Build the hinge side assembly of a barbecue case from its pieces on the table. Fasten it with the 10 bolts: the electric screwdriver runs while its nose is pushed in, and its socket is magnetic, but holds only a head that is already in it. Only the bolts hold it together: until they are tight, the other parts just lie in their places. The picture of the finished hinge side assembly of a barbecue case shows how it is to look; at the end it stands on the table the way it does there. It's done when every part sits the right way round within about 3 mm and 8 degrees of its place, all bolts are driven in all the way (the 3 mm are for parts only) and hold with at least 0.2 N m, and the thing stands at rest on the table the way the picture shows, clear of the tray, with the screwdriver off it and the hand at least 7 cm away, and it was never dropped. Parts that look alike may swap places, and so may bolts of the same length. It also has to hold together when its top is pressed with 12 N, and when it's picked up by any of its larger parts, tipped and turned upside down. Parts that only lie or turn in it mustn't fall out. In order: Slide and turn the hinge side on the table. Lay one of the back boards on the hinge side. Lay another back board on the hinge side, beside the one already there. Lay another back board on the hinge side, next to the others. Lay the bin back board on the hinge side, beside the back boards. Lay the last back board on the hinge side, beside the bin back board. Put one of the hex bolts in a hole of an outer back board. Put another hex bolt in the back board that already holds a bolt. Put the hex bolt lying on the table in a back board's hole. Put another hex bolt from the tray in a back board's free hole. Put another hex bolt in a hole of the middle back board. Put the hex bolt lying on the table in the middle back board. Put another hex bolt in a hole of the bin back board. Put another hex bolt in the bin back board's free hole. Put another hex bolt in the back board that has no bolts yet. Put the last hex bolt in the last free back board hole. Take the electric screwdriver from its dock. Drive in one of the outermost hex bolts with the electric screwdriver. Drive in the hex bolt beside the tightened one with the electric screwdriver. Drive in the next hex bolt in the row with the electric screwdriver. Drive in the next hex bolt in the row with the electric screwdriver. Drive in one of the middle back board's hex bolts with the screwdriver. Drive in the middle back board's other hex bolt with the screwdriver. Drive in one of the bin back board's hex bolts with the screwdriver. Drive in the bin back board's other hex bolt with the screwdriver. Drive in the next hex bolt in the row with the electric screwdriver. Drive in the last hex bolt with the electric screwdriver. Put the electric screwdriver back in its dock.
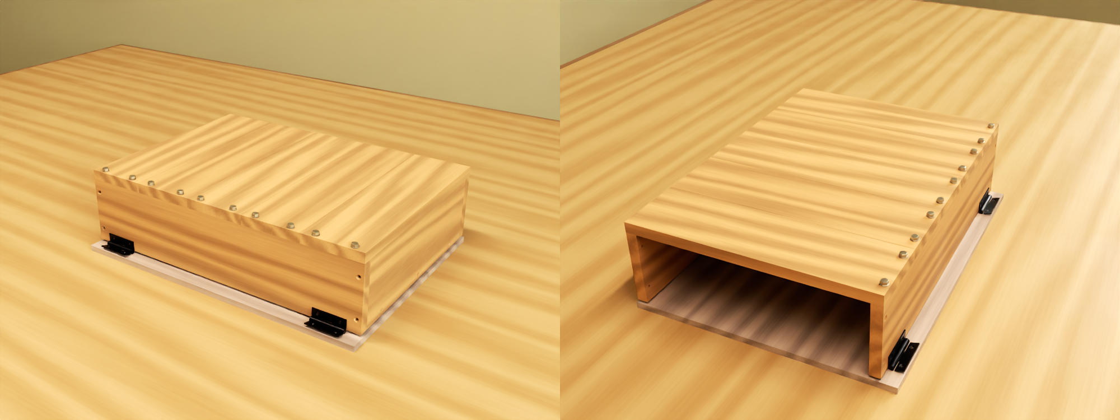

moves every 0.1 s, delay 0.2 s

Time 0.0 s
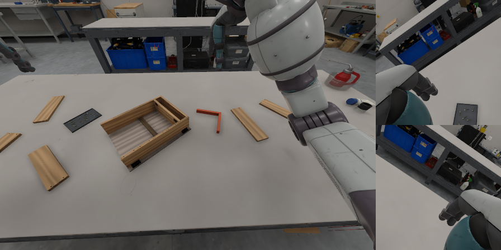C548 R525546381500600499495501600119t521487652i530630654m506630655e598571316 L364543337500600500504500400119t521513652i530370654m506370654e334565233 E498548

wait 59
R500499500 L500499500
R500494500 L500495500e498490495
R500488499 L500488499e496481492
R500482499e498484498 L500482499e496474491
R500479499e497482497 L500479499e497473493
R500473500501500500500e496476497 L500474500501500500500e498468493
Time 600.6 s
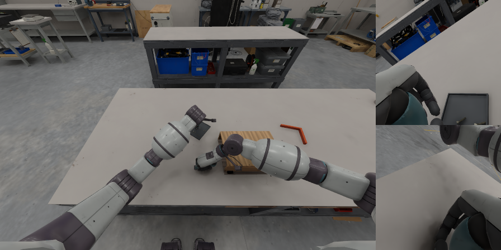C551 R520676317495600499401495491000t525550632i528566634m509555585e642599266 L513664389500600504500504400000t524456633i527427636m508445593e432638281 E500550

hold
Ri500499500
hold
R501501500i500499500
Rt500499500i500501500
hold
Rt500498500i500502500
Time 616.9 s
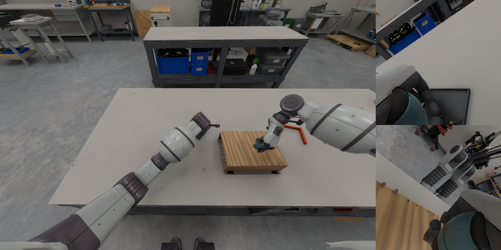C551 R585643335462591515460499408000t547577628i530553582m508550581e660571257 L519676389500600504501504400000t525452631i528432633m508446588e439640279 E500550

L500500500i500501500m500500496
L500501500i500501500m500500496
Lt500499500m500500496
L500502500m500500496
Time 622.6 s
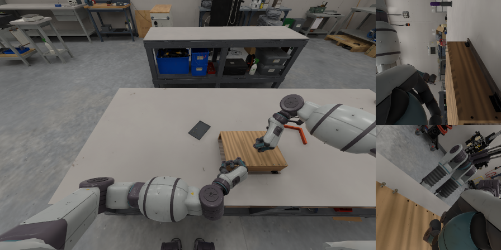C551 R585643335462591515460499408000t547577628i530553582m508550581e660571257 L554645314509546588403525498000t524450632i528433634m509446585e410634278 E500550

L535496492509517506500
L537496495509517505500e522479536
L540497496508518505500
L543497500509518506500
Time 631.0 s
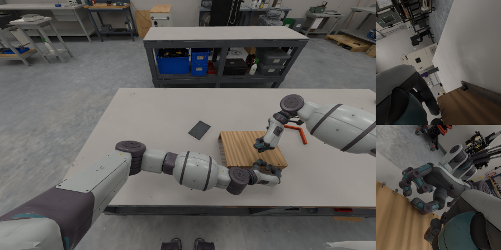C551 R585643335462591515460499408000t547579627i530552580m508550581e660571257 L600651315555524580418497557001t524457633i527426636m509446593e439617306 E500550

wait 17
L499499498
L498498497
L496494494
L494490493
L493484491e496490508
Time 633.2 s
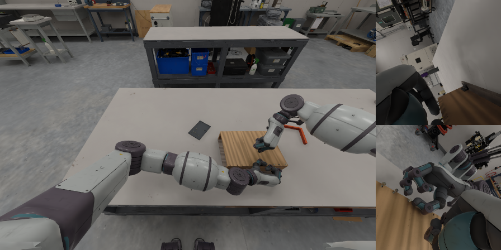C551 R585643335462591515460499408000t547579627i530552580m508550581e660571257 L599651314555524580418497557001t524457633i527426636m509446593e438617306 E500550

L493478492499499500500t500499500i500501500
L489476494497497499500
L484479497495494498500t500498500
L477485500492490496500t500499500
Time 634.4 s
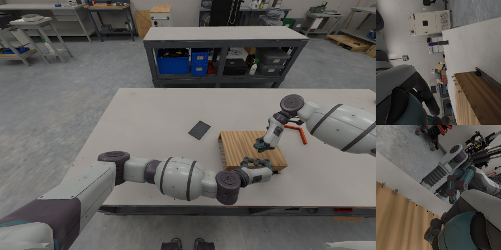C551 R585643335462591515460499408000t547579627i530552580m508550581e660571257 L575637315530545584405521522000t524456633i527427636m509446593e421626294 E500550

L475501517488485495500
L475503518488485495500
L476502520488485495500e492508487
L476504521488485495500
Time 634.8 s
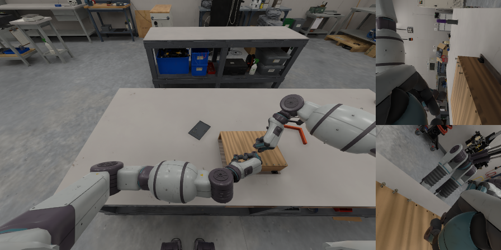C550 R585643335462591515460499408000t547579627i530552580m508550581e660571257 L564638321517558580405531498000t524456633i527427636m509446593e416630287 E500550

L476504522488485495500
L477506523488485495500
L477505525489485495500e496504492
L478507526488485495500
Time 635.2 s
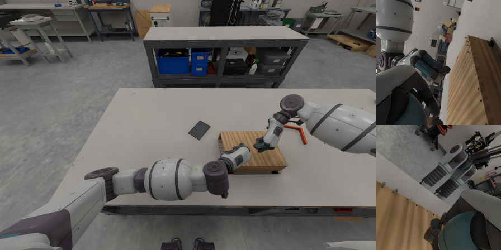C551 R585643335462591515460499408000t547579627i530552580m508550581e660571257 L553640329506571571410535473000t524456633i527427636m509446593e413633282 E500550

L478507527488485495500
L479509528488486494500
L479509530488486494500e500502498
L480510532488485495500
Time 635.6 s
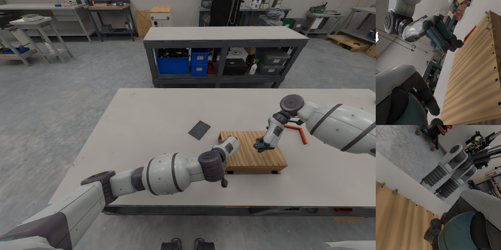C551 R585643335462591515460499408000t547579627i530552580m508550581e660571257 L544644340499582558421535449000t524456633i527427636m509446593e412634279 E500550

L480510533488485495500
L481512533488485495500
L481513534488486495500e505499503
L481514535488486495500
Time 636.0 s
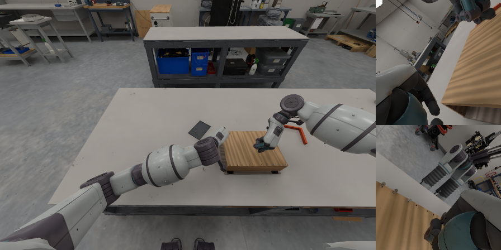C551 R585643335462591515460499408000t547579627i530552580m508550581e660571257 L535648352495591542437530429000t524456633i527427636m509446593e414635279 E500550

L481514537488486495500
L482516538488485495500
L484517540489485495500e513497509
L484518541489486495500
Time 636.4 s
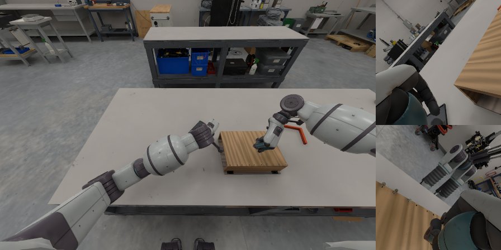C551 R585643335462591515460499408000t547579627i530552580m508550581e660571257 L527655366496597524454520413000t524456633i527427636m509446593e417635281 E500550

L485517540489487495500
L488515531492490496500
L492510522495493498500
L496505511498496499500
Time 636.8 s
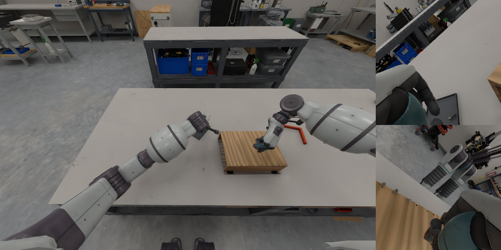C551 R585643335462591515460499408000t547579627i530552580m508550581e660571257 L521662381500600507473507404000t524456633i527427636m509446593e423633285 E500550

hold
hold
hold
hold
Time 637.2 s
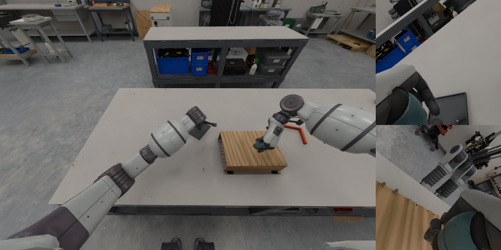C551 R585643335462591515460499408000t547579627i530552580m508550581e660571257 L520664385501600504478504403000t524456633i527427636m509446593e424633286 E500550

hold
hold
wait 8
L503503500498501500500
L507507500496501501500
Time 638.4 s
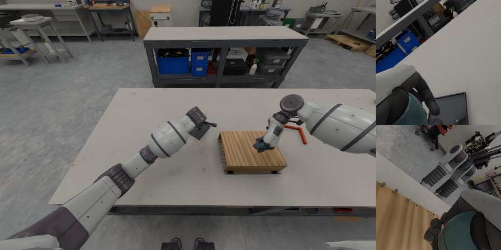C551 R585643335462591515460499408000t547579627i530552580m508550581e660571257 L520664385501600504478504403000t524456633i527427636m509446593e424633286 E500550

L513512500493501502500
L517516499492501502500
L514517499493501502500
L509515499495501501500
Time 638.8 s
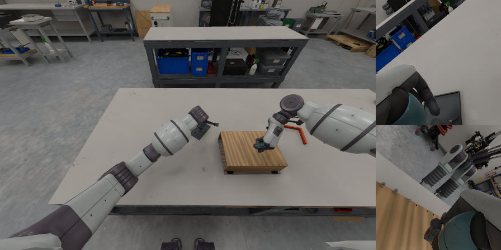C551 R585643335462591515460499408000t547579627i530552580m508550581e660571257 L524669385499600496476496403000t524456633i527427636m509446593e430632289 E500550

L503510500e503499503
L501507500
L499504500
hold
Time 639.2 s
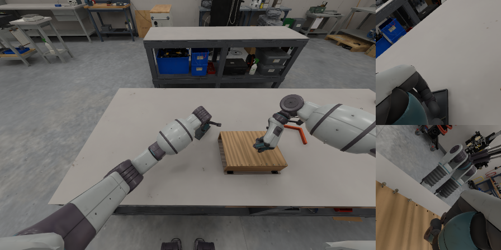C551 R585643335462591515460499408000t547579627i530552580m508550581e660571257 L526673384498600491476491403000t524456633i527427636m509446593e433632290 E500550

hold
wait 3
L500501500
L500503500
L501504500
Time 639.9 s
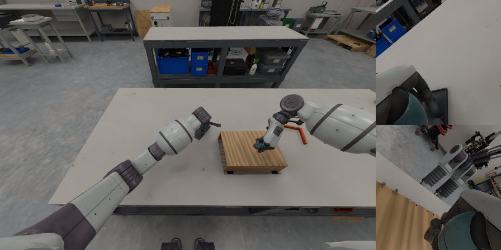C551 R585643335462591515460499408000t547579627i530552580m508550581e660571257 L526674384498600492476491403000t524456633i527427636m509446593e433632290 E500550

L501504500
L500504500
L500505500
L500500500
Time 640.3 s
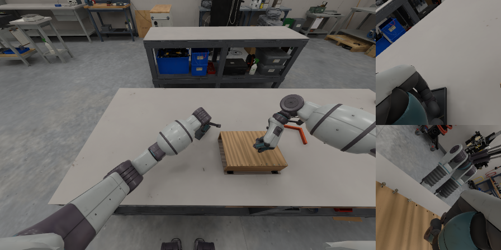C551 R585643335462591515460499408000t547579627i530552580m508550581e660571257 L526675384498600492476491403000t524456633i527428635m509446593e433632289 E500550

hold
hold
L500500500
hold
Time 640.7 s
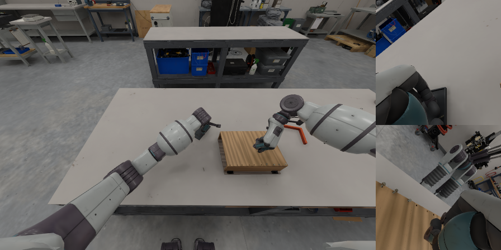C551 R585643335462591515460499408000t547579627i530552580m508550581e660571257 L526675384498600492476492403000t524456633i527428635m509446593e433632289 E500550

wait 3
L500501500i500501500
hold
L500502500t500498499i500503499m500500498
Lt501496498i501504498m500501496
hold
Lm500500496
Lt500498500i500501500m500500496
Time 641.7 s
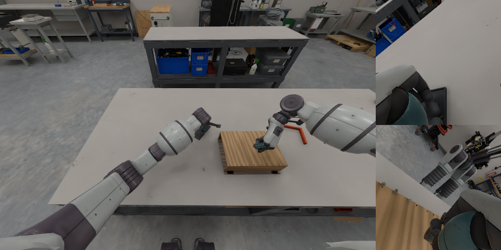C551 R585643335462591515460499408000t547579627i530552580m508550581e660571257 L526675384498600492476491403000t525453632i528432634m509446590e433632289 E500550

L500501500m500500496
Li500501500m500500496
L500502500t500499500i500502500m500500496
Lt500499500m500500496
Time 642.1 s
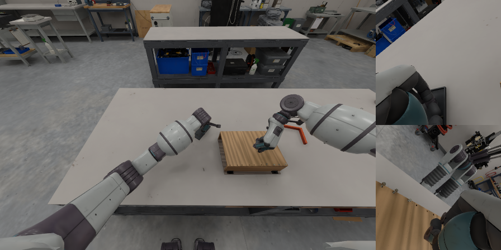C551 R585643335462591515460499408000t547579627i530552580m508550581e660571257 L526675384498600492476491403000t525451632i528433633m509446585e433632289 E500550

Li500501501m500500496
L500502499m500499498
Lt500498500
Lm500499501
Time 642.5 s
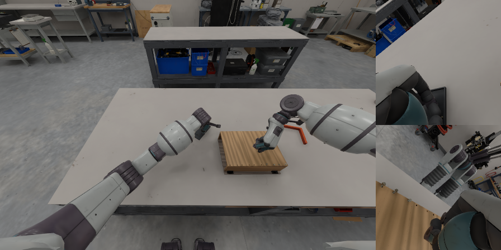C550 R585643335462591515460499408000t547579627i530552580m508550581e660571257 L526675384498600492476492403000t525451632i528434634m509446580e433632289 E500550

Li500501500
hold
Lm500500501
hold
hold
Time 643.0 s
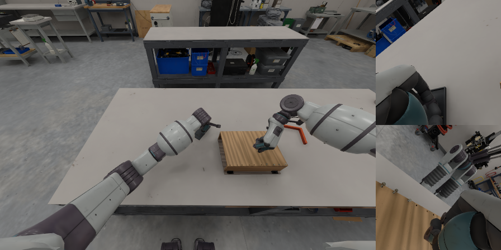C550 R585643335462591515460499408000t547579627i530552580m508550581e660571257 L526675384498600492476492403000t525451632i528434634m509445581e433632289 E500550

Le531521473
hold
L501501497i500502500
L499497500501500503500i500501500
L500493501501500505500
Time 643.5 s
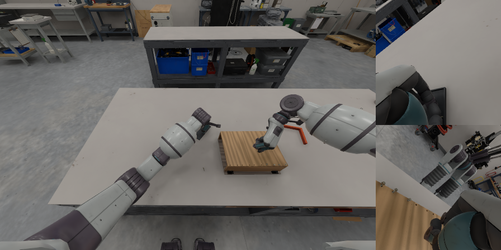C550 R585643335462591515460499408000t547579627i530552580m508550581e660571257 L526675384499600491476491403000t525450632i528434634m509445582e440638283 E500550

L501489501502500509500m500500501
L503487499503500514500
L503487498504500517500m500500502
L503489499504500515500
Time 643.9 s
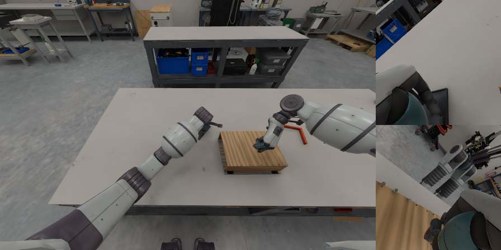C551 R585643335462591515460499408000t547579627i530552580m508550581e660571257 L526672384490599493476491403000t525450632i528434634m509445582e443636286 E500550

L502492500503500511500
L501496500501500506500m500500501
hold
hold
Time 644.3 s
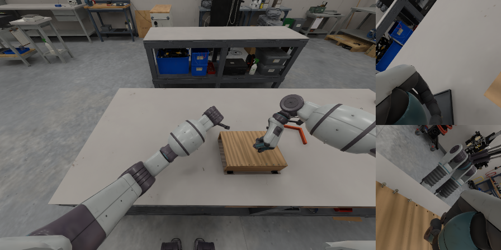C551 R585643335462591515460499408000t547579627i530552580m508550581e660571257 L526668384472596498478492403000t525450632i528434634m509445584e447633289 E500550

hold
hold
Lm500500501
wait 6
L500499497501501500500
R499499500 L499497491502503501500
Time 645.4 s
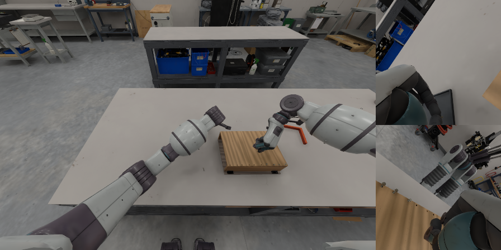C551 R585643335462591515460499408000t547579627i530552580m508550581e660571257 L526668384471596498478491403000t525450632i528434634m509445585e447633290 E500550

L497495481504506502500
R497498500 L494492468506510502500e471510485
R496497500 L493490458508513502500
R496496499 L493488454509515503500
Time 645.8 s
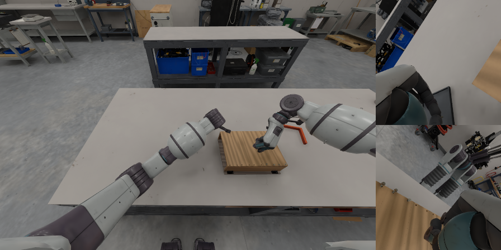C551 R584643335462591515460499408000t547579627i530552580m508550581e660571257 L525666377470595506470496405000t525450632i528434634m509445585e440635286 E500550

R496496500 L496488453510515504500
R497497500 L500489455510516504500t500500501e466504484
R496497500 L503490458509516504500
R496497500 L503490461509516504500
